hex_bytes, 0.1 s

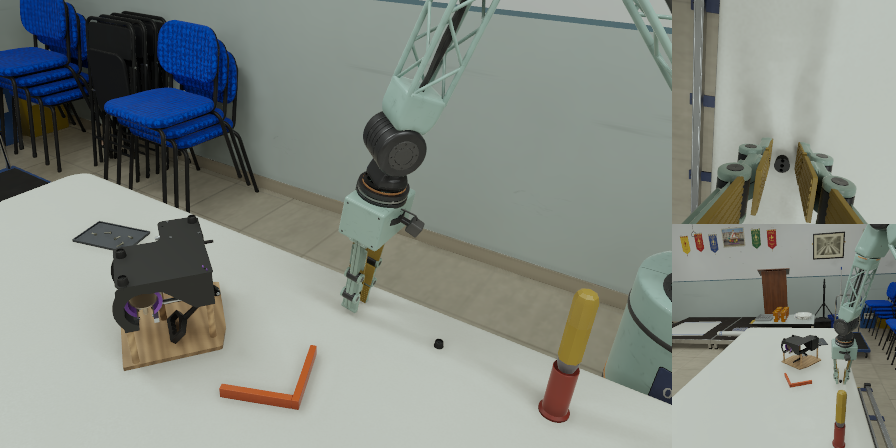R 52 673 898, -14 99 10, -56 0 -83, 28. Base. Camera 1461, 1 49 87, 100 -2 0

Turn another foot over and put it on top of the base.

7FC805801800800800EBC800800800
